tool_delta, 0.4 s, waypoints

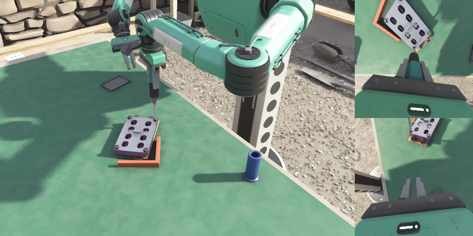R -190 648 1243, 28 77 -58, -90 0 -43, 14. L -80 573 980, 1 100 1, -44 0 90, 34. Base. Camera 1527, 0 59 80, 100 0 0

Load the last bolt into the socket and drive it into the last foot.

R500500500 L500500504500499501491 B500500500
